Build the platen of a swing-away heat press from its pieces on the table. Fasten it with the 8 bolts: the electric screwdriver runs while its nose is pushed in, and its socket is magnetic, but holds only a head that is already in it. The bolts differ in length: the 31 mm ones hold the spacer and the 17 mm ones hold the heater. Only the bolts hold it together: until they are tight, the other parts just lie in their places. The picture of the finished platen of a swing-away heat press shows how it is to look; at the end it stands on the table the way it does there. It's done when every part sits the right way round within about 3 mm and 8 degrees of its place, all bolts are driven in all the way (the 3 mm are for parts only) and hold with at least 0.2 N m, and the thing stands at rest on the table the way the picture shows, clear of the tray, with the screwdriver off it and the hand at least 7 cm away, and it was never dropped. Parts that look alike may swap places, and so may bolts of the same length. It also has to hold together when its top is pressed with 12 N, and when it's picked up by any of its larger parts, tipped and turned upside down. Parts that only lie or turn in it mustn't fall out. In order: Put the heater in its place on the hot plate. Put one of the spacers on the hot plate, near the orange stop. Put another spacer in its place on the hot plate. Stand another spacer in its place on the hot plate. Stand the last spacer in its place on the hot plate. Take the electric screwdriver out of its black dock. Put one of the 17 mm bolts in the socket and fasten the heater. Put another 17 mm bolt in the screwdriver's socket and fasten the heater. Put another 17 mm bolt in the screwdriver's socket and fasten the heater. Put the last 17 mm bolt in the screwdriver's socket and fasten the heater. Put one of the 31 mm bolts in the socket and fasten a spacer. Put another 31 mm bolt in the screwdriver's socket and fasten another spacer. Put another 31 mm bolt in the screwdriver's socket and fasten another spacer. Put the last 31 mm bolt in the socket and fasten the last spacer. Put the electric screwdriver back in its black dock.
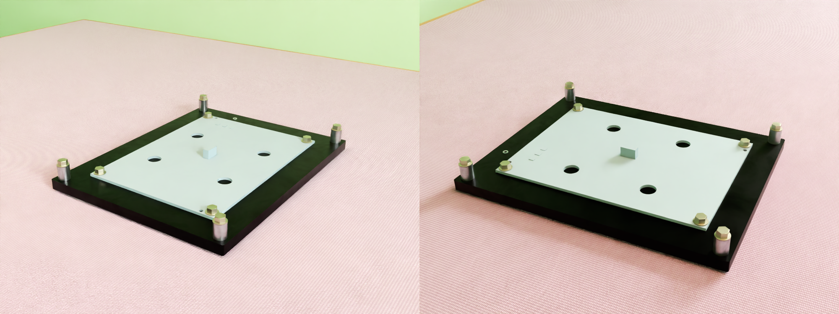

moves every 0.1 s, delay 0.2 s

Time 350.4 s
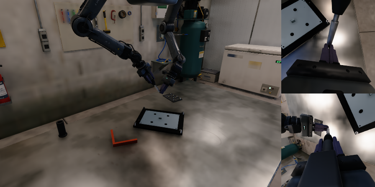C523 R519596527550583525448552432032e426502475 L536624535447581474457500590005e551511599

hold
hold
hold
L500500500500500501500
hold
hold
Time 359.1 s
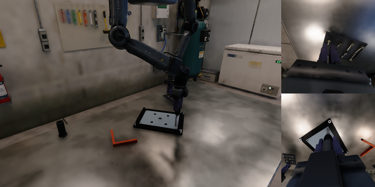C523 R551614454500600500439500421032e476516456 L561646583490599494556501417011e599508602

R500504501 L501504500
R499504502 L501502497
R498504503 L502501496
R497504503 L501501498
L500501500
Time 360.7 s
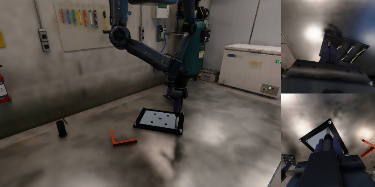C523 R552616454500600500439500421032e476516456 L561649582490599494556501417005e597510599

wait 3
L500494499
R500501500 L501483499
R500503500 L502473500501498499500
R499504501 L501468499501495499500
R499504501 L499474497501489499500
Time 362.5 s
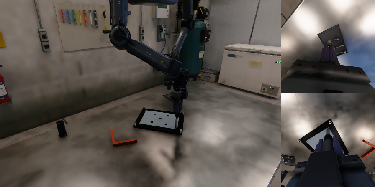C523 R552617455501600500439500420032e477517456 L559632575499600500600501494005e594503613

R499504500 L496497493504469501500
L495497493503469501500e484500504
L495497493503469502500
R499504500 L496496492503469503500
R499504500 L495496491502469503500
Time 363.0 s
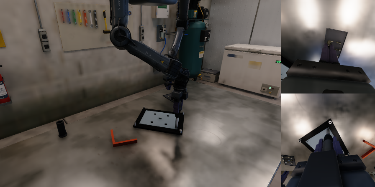C523 R552617455500600500439500420032e477517456 L557631571497600506585500552005e585503615

L494497492502469503500
R499504501 L494497492502469503500
L494496490502469504500
L493496488502470506500
R498504500 L491496484501471510500e476503494
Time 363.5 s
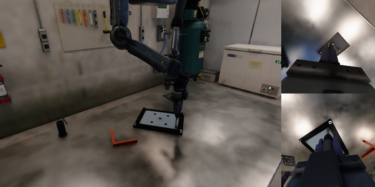C523 R552618455500600500439500420032e477517456 L554629566487599506540500592005e572502618

L488496478500472513500
L486496473499474517500
R499504501 L483495468497476520500
L482496466496478519500
L480499468495482517500
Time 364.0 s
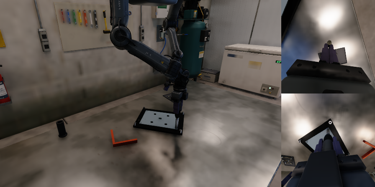C523 R552618455500600500439500420032e477517456 L548627555466594495485500599005e557505612

R499504500 L481504474495487513500
R498504500 L483510483497493507500
L488511491
R498504501
hold
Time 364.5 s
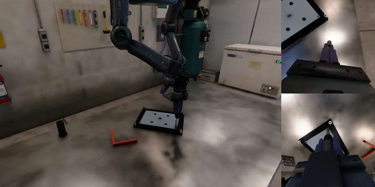C523 R552618455500600500439500420032e478517456 L538628540446580474456499590005e553512599

R499505500 L500500502
hold
hold
R499505501
hold
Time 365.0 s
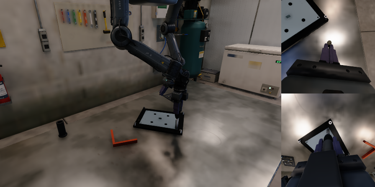C523 R552618455500600500439500420032e478517456 L537629539446580474456500590005e553512597

hold
hold
hold
hold
hold
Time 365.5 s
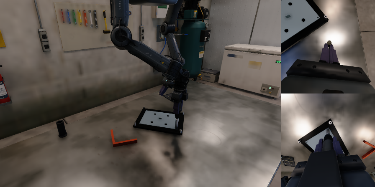C523 R552618455500600500439500420032e478517456 L537629539446580474456500590005e553512597

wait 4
R499504501
R499497501500500500500
R499488501
R498480501
R498473502
R498470503501500499500
R496471509501500498500
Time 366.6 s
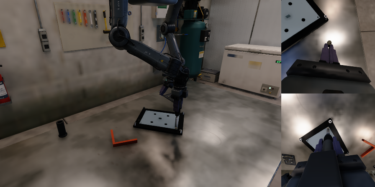C523 R551613455500600500440500420032e475517457 L537629539446580474456499590005e553512597

R491479521502500496500e478500509
R487489532504500494500
R482495540505500492500
R479496545505501490500
R477495548505501490500
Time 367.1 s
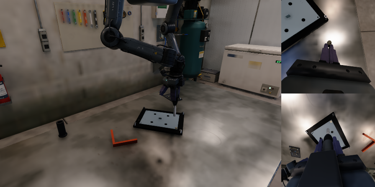C523 R547601464506600504440507420032e464517462 L537629539446580474456499590005e553512597

R478495548505501489500
R478495548506501489500e464483498
R477495548506501490500
R478495548505502490500
R477494548505502490500
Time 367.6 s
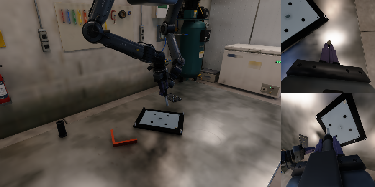C523 R535598490525596514441526423032e442510462 L537629539446580474456499590005e553512597

R477494547505502490500
R478494546505502490500
R482495542505501491500
R486497534504501493500
R494503522503501496500e499501508
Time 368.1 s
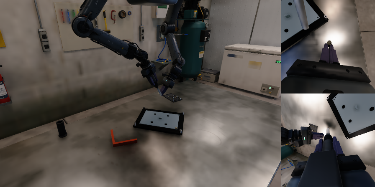C523 R522595516543587522445545429032e428503469 L537629539446580474456499590005e553512597

R501507512
R503505504501500499500
hold
hold
hold
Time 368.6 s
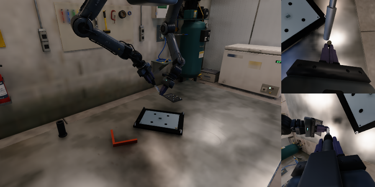C523 R520596527550583525448552432032e426503473 L537629539446580474456500590005e553512597

hold
hold
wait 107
L500499499497502499500
L501498497494505497500
L503497495491507495500
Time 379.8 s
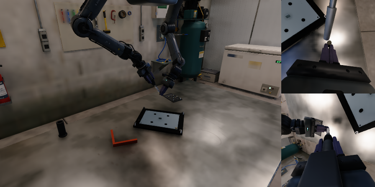C523 R519597527550583525448552432032e426503473 L537629539446580474456500590005e553512597

L504496494490507495500
L503495494490507495500
L502495495490507495500
L500494496492505497500
L499494497
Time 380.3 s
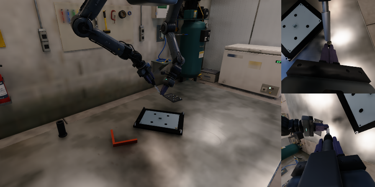C523 R519597527550583525448552432032e426503473 L538627536449580468468518593005e554511601

L498496498499501500500
L498497499
R500499500498497499500 L498497499501500500500
R500500500495493497500 L499498498502498501500
R500501500489484495500 L499498498503497502500
